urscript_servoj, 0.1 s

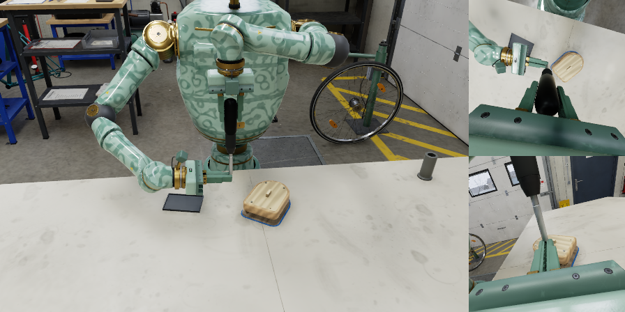R joints 47 43 -66 89 -43 56 -122, 452 -60 117, 0 100 -7, 100 0 0, 2. L joints 106 2 -79 82 142 -128 128, 454 -52 313, 0 0 -100, 0 100 0, 35. Torso joints 294. Camera 1355 -145 756, -84 10 -53, 11 99 0
servoj([0.8129, 0.7549, -1.1557, 1.5568, -0.7519, 0.9730, -2.1208]) # right
rq_move(249) # right
servoj([1.8580, 0.0301, -1.3760, 1.4382, 2.4725, -2.2329, 2.2271]) # left
rq_move(175) # left
set_torso([0.294])

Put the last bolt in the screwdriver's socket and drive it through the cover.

servoj([0.8130, 0.7532, -1.1558, 1.5531, -0.7521, 0.9754, -2.1225]) # right
rq_move(216) # right
servoj([1.8561, 0.0316, -1.3737, 1.4389, 2.4721, -2.2315, 2.2259]) # left
rq_move(198) # left
